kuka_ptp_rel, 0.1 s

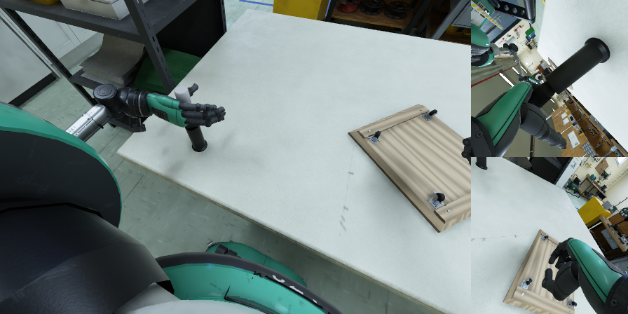R joints 20 57 -4 116 75 -76 -19, 468 -271 145, 0 0 -100, 71 70 0, 3, tips 17 34 106, 18 60 108, 6 44 74, -10 40 66, -22 39 59. L joints -25 47 25 111 -49 63 1, 427 296 139, 90 -42 -11, 43 89 14, 96, tips 15 12 123, 21 -105 124, 4 -106 125, -13 -107 121, -28 -104 102. Torso joints 230. Base. Head 27 52. Camera 125 34 505, 43 28 -86, 45 -89 -6

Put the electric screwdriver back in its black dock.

R: GRIP(3.0)
L: PTP_REL {A1 -1.07, A2 -0.50, A3 1.05, A4 0.35, A5 0.09, A6 0.58, A7 -0.22}
